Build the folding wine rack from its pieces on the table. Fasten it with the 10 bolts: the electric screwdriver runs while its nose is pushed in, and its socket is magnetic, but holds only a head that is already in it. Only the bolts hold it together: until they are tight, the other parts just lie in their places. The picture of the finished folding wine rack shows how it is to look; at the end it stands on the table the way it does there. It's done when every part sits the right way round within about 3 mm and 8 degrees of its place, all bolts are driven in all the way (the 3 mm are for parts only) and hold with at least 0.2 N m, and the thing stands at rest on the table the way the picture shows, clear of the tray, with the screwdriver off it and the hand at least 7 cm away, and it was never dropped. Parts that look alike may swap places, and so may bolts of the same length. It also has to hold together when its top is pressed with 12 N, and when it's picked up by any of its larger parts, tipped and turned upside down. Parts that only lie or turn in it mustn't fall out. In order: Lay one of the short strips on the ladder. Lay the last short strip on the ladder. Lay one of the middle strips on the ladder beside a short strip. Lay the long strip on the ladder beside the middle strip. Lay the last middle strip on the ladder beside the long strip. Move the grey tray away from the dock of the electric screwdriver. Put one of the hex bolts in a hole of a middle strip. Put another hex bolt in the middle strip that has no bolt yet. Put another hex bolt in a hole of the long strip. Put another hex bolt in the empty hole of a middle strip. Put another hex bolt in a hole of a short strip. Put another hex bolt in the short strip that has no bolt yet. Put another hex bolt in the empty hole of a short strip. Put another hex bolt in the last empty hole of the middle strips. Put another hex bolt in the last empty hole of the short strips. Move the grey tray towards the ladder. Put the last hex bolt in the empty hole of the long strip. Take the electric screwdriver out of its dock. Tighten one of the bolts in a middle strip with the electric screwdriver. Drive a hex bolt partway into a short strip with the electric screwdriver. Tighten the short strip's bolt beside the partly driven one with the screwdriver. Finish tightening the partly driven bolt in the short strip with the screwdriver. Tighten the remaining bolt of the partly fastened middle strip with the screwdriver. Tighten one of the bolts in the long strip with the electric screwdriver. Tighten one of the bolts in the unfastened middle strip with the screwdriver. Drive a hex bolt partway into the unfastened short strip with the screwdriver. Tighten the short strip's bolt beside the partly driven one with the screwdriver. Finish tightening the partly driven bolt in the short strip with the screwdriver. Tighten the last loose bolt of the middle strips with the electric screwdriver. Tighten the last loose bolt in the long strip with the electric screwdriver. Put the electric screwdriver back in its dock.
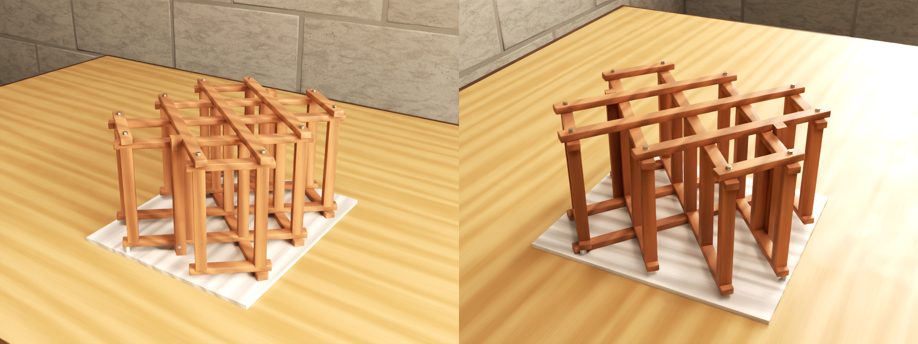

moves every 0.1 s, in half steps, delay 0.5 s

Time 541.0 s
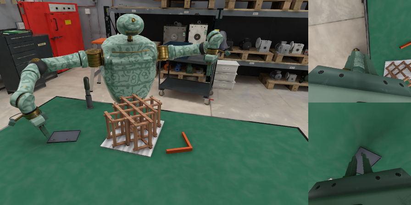C528 R366647431518598508425509566017e338576494 L587592519500600500444501417026e593564586

R501520502
R498516501
R498510501498500501500
hold
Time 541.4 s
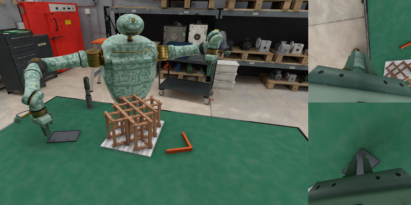C528 R367647431503600500416503554017e337576495 L587592519500600500444501417026e593564586

hold
hold
hold
hold
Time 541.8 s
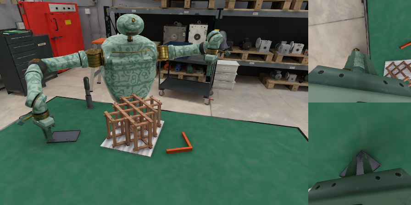C528 R367651431501600499414501552017e338576494 L587592519500600500444501417026e593564586

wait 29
R498498501500500500504
R501500502
R502500506500496500500
R505500509500492500500
R504502513500486500500
R505504515500482500500
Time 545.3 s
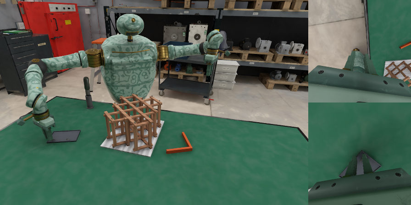C528 R367652431501600499414501551018e338576494 L587592519500600500444501417026e593564586

R507506515500480500500
R506508511500480500500
R503508509500480500500
R503508508502484499500
